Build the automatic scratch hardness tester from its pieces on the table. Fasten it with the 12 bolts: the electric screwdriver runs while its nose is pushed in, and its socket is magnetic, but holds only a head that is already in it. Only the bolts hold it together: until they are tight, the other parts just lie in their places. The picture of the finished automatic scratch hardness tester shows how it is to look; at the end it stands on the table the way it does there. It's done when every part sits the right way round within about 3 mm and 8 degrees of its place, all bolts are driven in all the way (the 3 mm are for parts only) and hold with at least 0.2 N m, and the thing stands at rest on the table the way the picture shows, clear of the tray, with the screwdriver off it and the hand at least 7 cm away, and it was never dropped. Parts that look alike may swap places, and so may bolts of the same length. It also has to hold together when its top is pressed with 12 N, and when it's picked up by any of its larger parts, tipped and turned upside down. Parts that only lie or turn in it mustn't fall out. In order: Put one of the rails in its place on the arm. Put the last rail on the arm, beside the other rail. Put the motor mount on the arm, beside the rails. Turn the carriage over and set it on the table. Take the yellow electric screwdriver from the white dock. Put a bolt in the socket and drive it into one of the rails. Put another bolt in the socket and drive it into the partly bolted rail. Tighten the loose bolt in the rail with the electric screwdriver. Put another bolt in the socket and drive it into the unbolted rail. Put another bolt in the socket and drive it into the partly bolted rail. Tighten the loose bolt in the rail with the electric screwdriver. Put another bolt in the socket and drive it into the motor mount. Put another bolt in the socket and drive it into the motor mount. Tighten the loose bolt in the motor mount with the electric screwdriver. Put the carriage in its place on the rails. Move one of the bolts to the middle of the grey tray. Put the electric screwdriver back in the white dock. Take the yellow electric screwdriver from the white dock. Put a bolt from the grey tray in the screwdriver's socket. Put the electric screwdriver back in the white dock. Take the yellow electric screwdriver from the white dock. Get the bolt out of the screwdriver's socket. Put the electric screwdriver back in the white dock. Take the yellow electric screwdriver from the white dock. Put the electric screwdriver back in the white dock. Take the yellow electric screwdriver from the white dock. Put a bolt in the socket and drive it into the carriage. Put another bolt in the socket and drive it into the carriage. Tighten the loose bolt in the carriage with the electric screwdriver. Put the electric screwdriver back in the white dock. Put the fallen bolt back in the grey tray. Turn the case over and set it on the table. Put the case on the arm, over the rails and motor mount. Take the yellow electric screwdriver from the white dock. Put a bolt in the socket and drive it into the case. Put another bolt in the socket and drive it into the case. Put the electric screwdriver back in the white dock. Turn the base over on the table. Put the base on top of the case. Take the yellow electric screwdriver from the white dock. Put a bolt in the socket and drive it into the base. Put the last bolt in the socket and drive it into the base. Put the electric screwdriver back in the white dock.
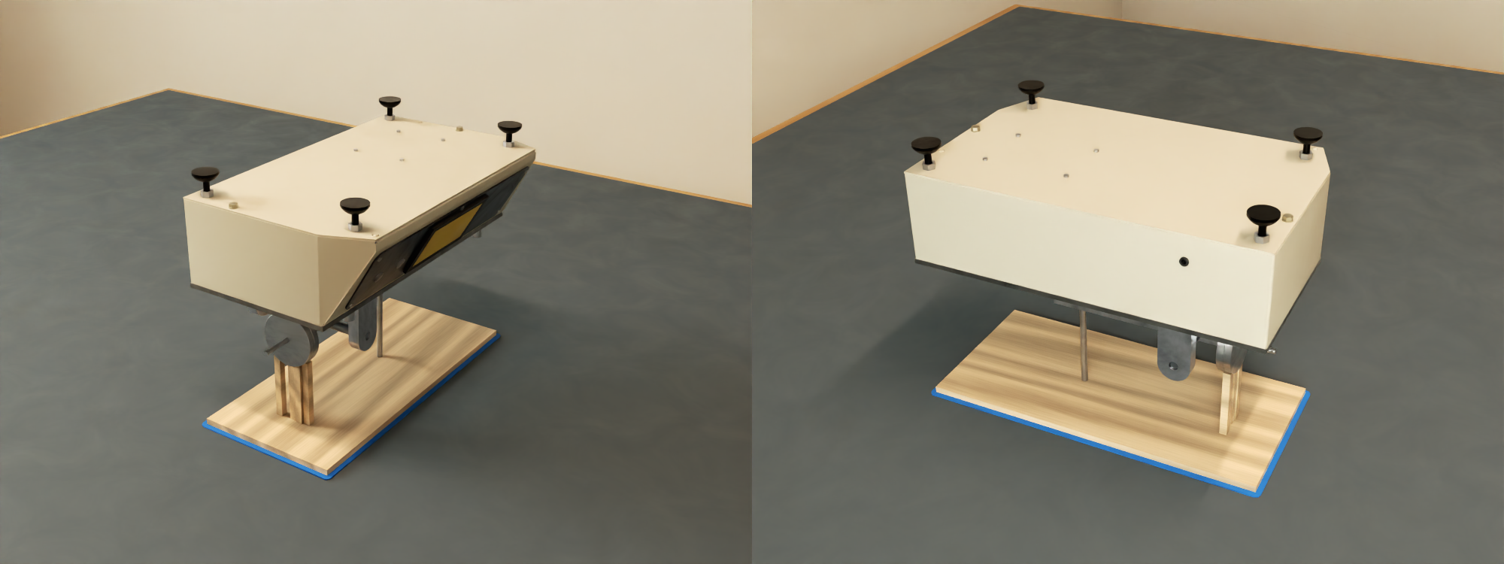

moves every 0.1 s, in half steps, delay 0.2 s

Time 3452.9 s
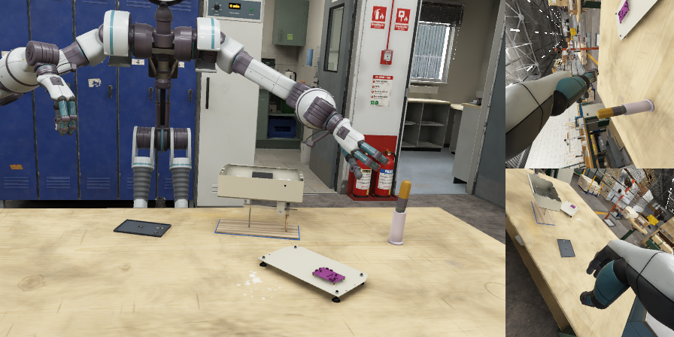C514 R349559609500600500564500423047t521524653i530591655m506592654e252541701 L600568583585552499498506600000t584382599i533399629m507395637e552534725

L559550464498496477500
L536570478499498486500
L516576489
L503568496
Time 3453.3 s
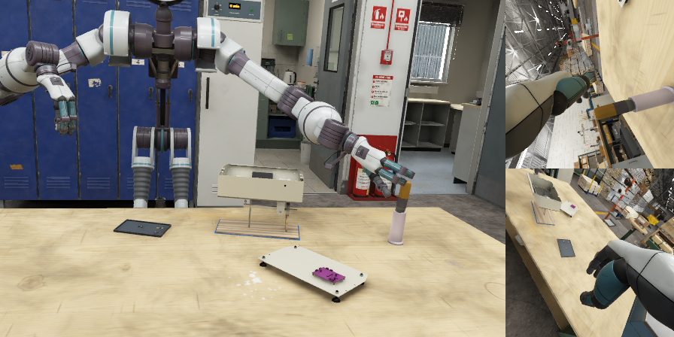C514 R349560608500600500564500423047t521524653i530591655m506592654e252541701 L616576574593537504493507600000t584382599i533399629m507395637e543538711

L500546500500502498500
L500522500
hold
L500502500
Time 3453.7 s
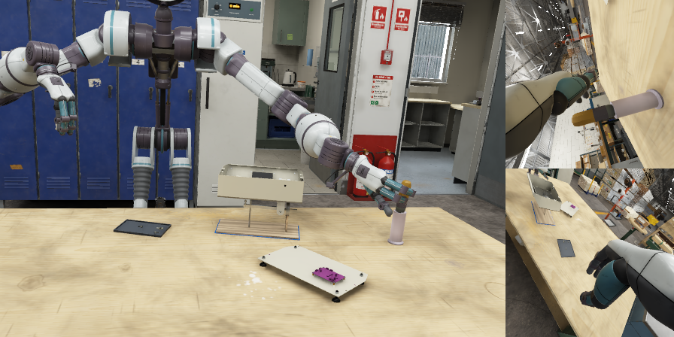C514 R349559609500600500564500423047t521524653i530591655m506592654e252541701 L617588574593535503494507600000t584382599i533399629m507395637e537542705

hold
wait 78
L500500500500498500500
L500500500500492500500
L498498498500484500500
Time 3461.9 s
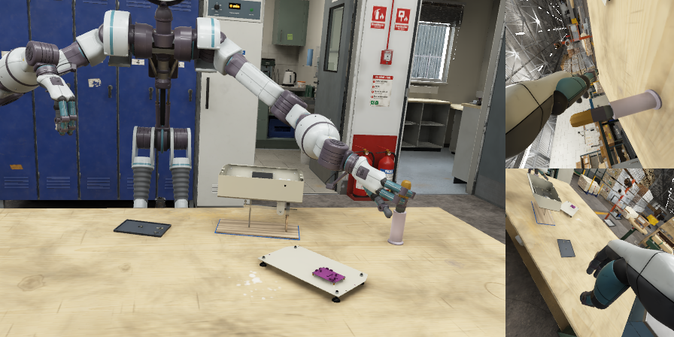C514 R349559609500600500564500423047t521524653i530591655m506592654e252541701 L617589574593535503494507600000t584382599i533399629m507395637e536543705

L499498496500472500500
L499498496500464500500
L499500494500462500500
L499500494500466500500
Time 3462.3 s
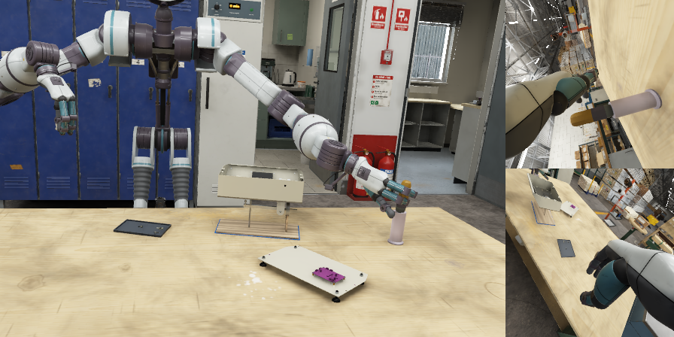C514 R349559609500600500564500423047t521524653i530591655m506592654e252541701 L618589574592536514483507598000t584382599i533399629m507394637e532542699

L497498495500474498500
L496496499500484498500
L496496501500492500500
hold
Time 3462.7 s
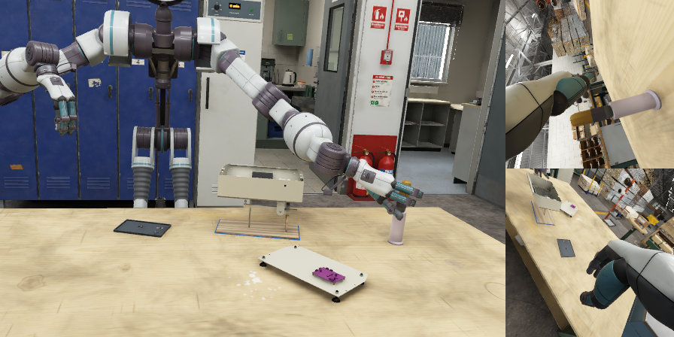C514 R349559608500600500564500423047t521524653i530591655m506592654e252541701 L618589574587535535460507591000t584382599i533399629m507394637e515533678

hold
L502502500
hold
hold
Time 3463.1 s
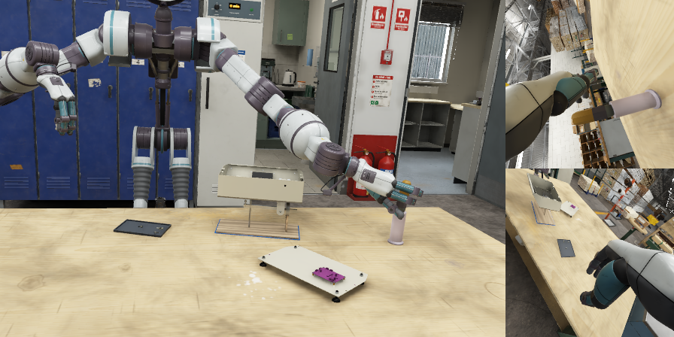C514 R349559609500600500564500423047t521524653i530591655m506592654e252541701 L617588574585535538457507590000t584382599i533399629m507394637e510530673

hold
hold
hold
hold
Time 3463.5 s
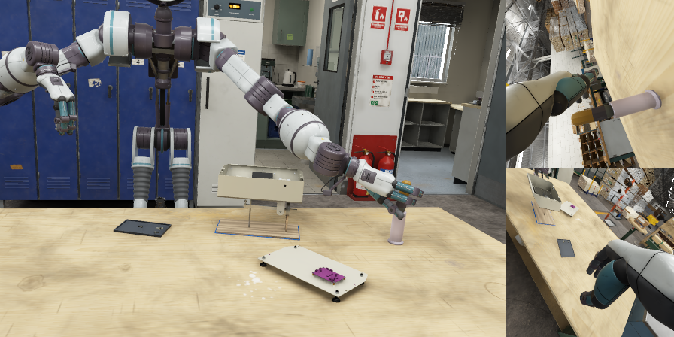C514 R349559609500600500564500423047t521524653i530591655m506592654e252541701 L617588574585535538457507590000t584382599i533399629m507394637e510530673

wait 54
L505502505
L510504514
L518508526
L523508532
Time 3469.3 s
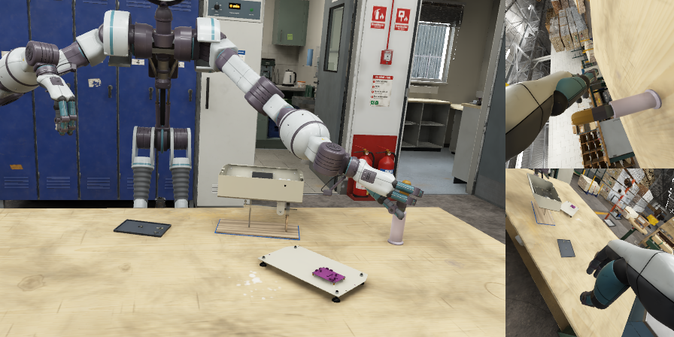C514 R349559609500600500564500423047t521524653i530591655m506592654e252541701 L617588574585535538457507590000t584382599i533399629m507394637e510530673

L527508533
L525510531
L520508526
L514504523
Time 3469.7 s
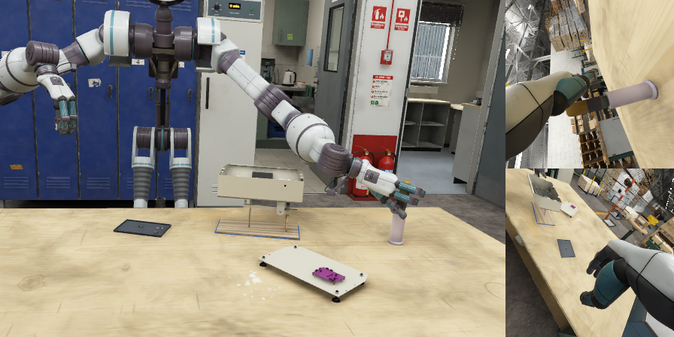C514 R349559609500600500564500423047t521524653i530591655m506592654e252541701 L622590581585536538457507590000t584382599i533399629m507394637e520537684

L513502519
L511502516
L506500509
L503500505
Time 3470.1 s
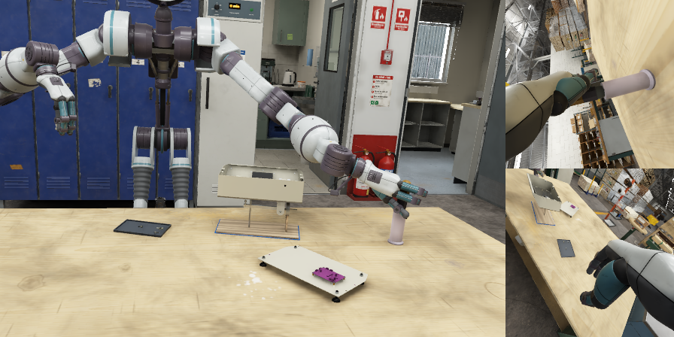C514 R349559609500600500564500423047t521524653i530591655m506592654e252541701 L625591585585536538457507590000t584382599i533399629m507394637e525539690

hold
hold
Li499509497m500510496
Li499516492m500518491
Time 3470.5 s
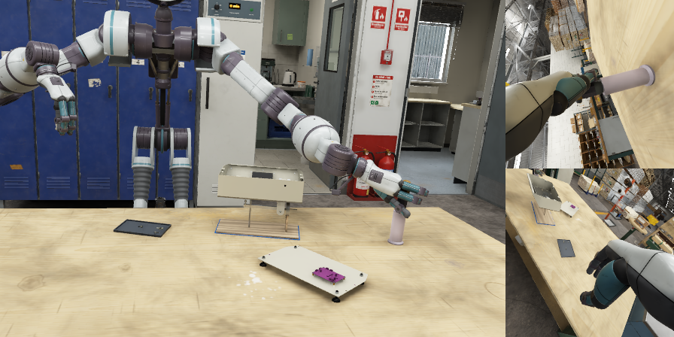C514 R349559609500600500564500423047t521524653i530591655m506592654e252541701 L626591587585536538457507590000t584382599i533399629m507394637e526540691

Li499516491m500518491
Li500514490m500516489
Li500512489m500513488
Li500511488m500512487
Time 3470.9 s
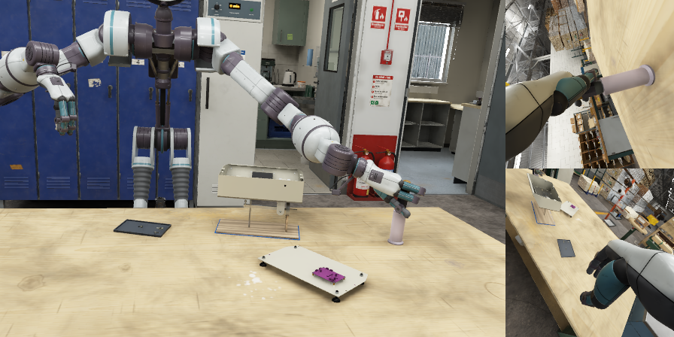C514 R349559609500600500564500423047t521524653i530591655m506592654e252541701 L626591587585536538457507590000t584382599i532413622m507410629e526540691

Li500498502m500510487
Lm500508486
Li500501498m501501498
Li500503497m500501498
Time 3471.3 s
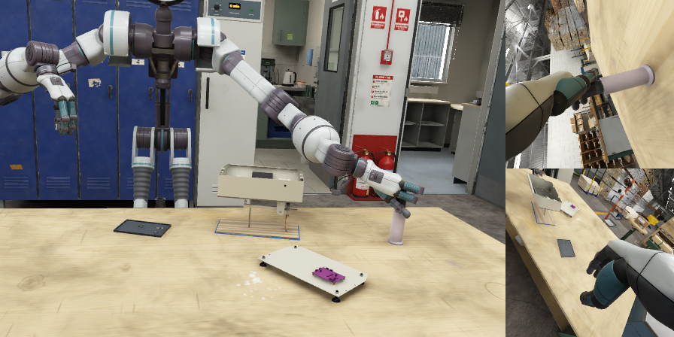C514 R349559609500600500564500423047t521524653i530591655m506592654e252541701 L626591587585536538457507590000t584382598i532425612m506426614e526540691

Lm500501497
Li500504496m500502496
Lm500502496
Li500504495m500502496
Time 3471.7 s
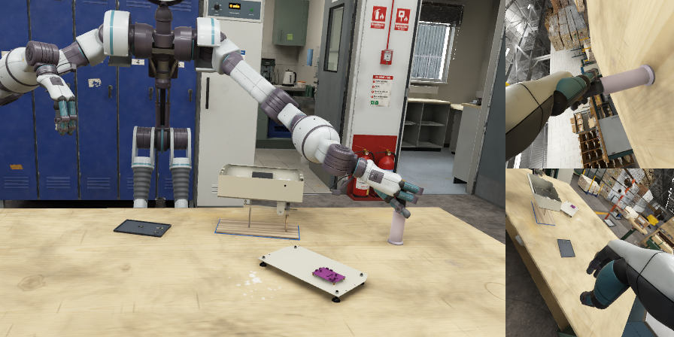C514 R349559609500600500564500423047t521524653i530591655m506592654e252541701 L626591587585536538457507590000t584382598i532424614m507429608e526540691

hold
L498500500i500503497m500502496
L500502498i500503497m500502496
L501502496500502502500
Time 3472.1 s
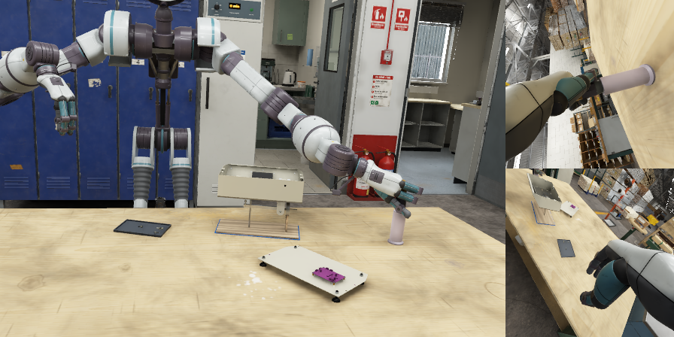C514 R349559608500600500564500423047t521524653i530591655m506592654e252541701 L627591587585536539456507590000t584382598i533427611m507431602e526540691

L501502496i499503497m500501496
L503502496i499503497m500501496
L505502497500500502500i500503496
L505502495m500501496
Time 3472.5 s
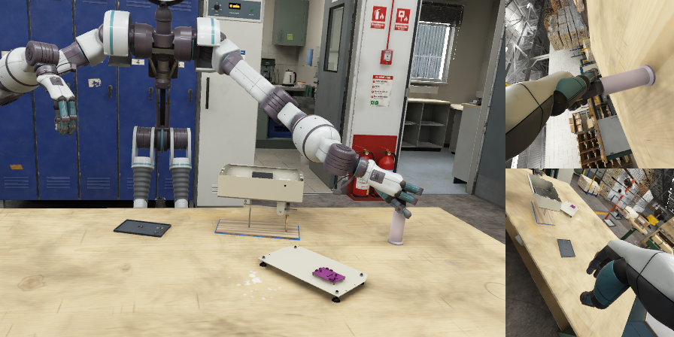C514 R349559609500600500564500423047t521524653i530591655m506592654e252541701 L627592587585537538456507590000t584382598i532429610m507433598e525539690

L505502495500500502500i500503496
L505502497m500501496
L505502497500500502500
L505504497i500502496m500501496
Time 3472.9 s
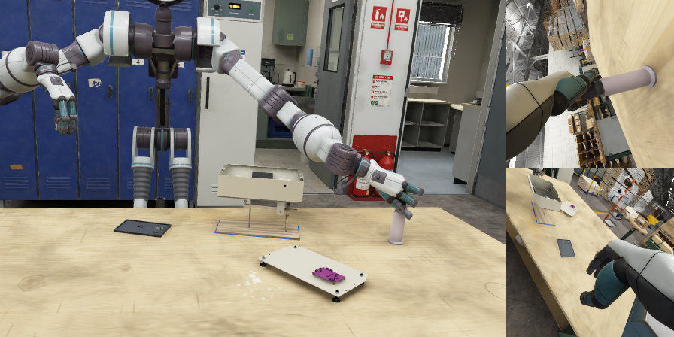C514 R349559609500600500564500423047t521524653i530591655m506592654e252541701 L628592586584538538457506590000t584382598i532432608m507435595e524538688

L505502497502498502500i500502496
L504502499i500502496m500501496
L502502498i500502496
Li500502496
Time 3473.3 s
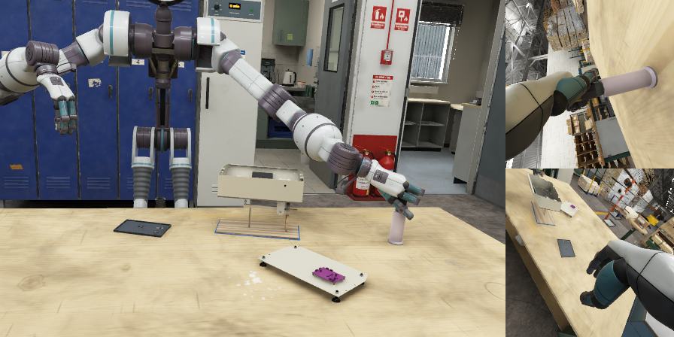C514 R349559609500600500564500423047t521524653i530591655m506592654e252541701 L629592585584540538457506590000t584382598i532435606m507436594e523536686

Li500502496m500501496
Li500502496
L500502500i500502496
Li500502496m500500496
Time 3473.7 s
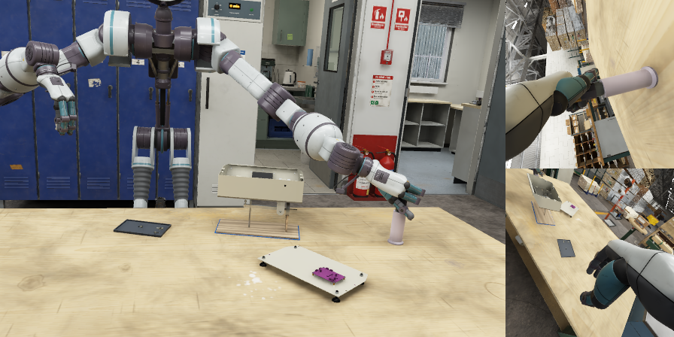C514 R349559609500600500564500423047t521524653i530591655m506592654e252541701 L629592585583540538457505590000t584382598i532437604m507438593e522535685

Li500502496
Lm500500496
Li500502496m500500496
hold
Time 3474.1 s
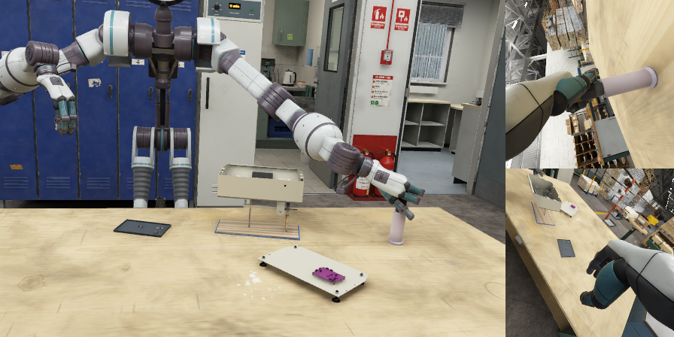C514 R349559609500600500564500423047t521524653i530591655m506592654e252541701 L629592585583540538456505590000t584382598i532439604m507439592e522535685

Li500502496m500500496
hold
Li500502496m500500496
hold
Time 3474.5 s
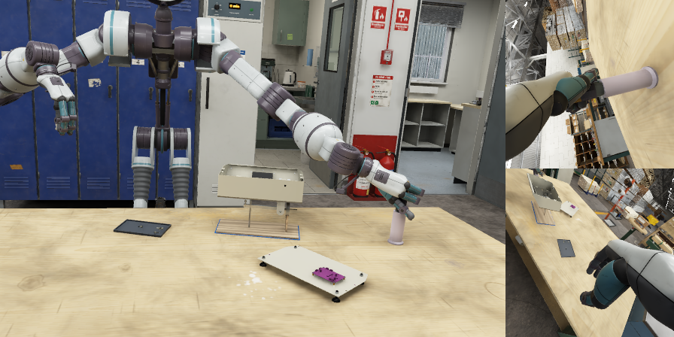C514 R349559609500600500564500423047t521524653i530591655m506592654e252541701 L629593585583540538456505590000t584382598i532439603m507439591e522535685

hold
L500498500i500502496m500500496
L498494500
L498482502
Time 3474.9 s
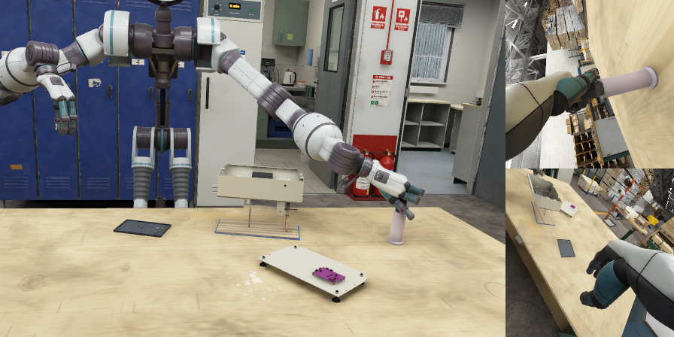C514 R349559609500600500564500423047t521524653i530591655m506592654e252541701 L629593585583540538456505590000t584382598i532440603m507440591e522535684

L500464500i500502496m500500495
L502444500i500502496e535492531
L502432500i500502495
L500424502m500500495
